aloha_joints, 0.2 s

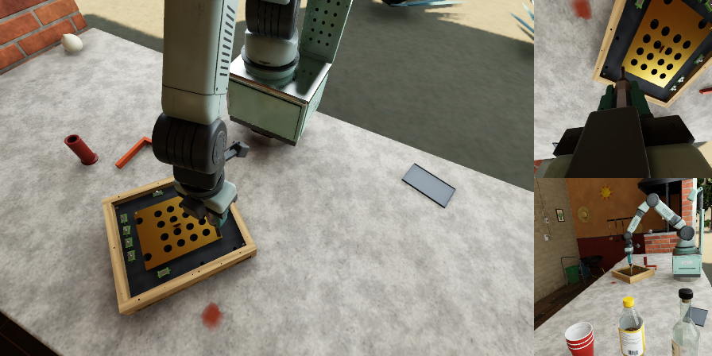R joints -12 37 0 109 0 34 14, 454 67 181, 1 0 -100, -3 -100 0, 29. Camera 604 231 644, -51 -19 -84, -44 89 6
[-0.212, 0.644, -0.002, 1.896, 0.005, 0.599, 0.237, 0.31]

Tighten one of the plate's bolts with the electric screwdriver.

[-0.216, 0.644, -0.003, 1.895, 0.005, 0.602, 0.241, 0.00]
